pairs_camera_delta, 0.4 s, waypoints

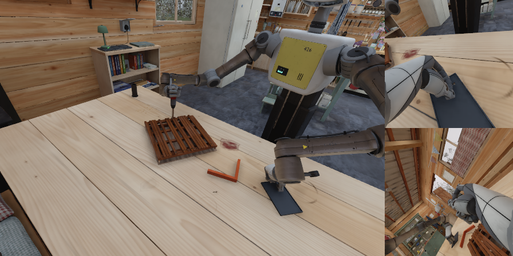R -37 -201 924, 89 15 -42, -45 23 -86, 0, tips 25 84 119, 26 83 97, 6 38 65, -12 33 62. L 363 248 743, 23 84 50, 5 50 -86, 0, tips 19 -45 122, 20 -56 123, 7 -48 69, -11 -46 61. Base. Camera 605, 9 -82 -57

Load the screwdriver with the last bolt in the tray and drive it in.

R: position x=-1 y=+3 z=+3 rotation rx=-0.4 ry=+0.5 rz=-1.0 grip=+1 thumb thumb_x=+3 thumb_y=+12 thumb_z=-10 index index_x=+0 index_y=-6 index_z=-2 middle middle_x=+0 middle_y=+2 middle_z=-4 ring ring_x=-1 ring_y=+3 ring_z=-4 | L: position x=-1 y=+4 z=+3 rotation rx=+0.1 ry=+0.0 rz=-0.1 grip=+1 thumb thumb_x=+0 thumb_y=-2 thumb_z=-1 index index_x=+0 index_y=+1 index_z=-1 middle middle_x=+0 middle_y=+0 middle_z=+0 ring ring_x=+0 ring_y=+0 ring_z=+0 | base forward=+0 left=+0 turn_left=+0.0
